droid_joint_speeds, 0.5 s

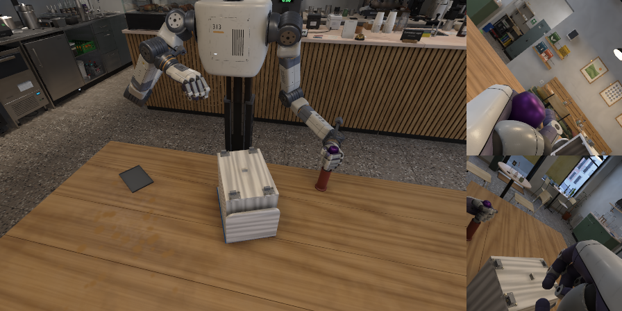R joints 29 32 -24 135 69 -79 -6, 402 -43 365, 12 32 -94, 33 88 34, 4, tips 17 33 106, 18 61 108, 7 43 74, -10 40 66, -21 39 59. L joints -23 7 38 92 127 -55 -20, 396 391 180, 62 -78 9, -77 -63 -8, 0, tips 36 -65 102, 20 -36 71, 6 -35 70, -9 -32 63, -22 -31 61. Torso joints 798. Base. Camera 1103 223 712, -77 -16 -62, -21 98 0

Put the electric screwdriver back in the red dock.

[0.01, -0.01, -0.01, 0.00, -0.01, 0.00, 0.01, 0.96, 0.000, 0.000, 0.000, 0.000, 0.000, 0.000, 0.000, 0.000, 0.000, 0.000, 0.000, 0.000, 0.000, 0.000, 0.000, 0.02, 0.02, 0.02, -0.06, 0.01, -0.03, -0.02, 1.00, 0.000, 0.000, 0.000, 0.000, 0.000, 0.000, 0.000, 0.000, 0.000, 0.000, 0.000, 0.000, 0.000, 0.000, 0.000, 0.000, 0.000, 0.000, 0.000]
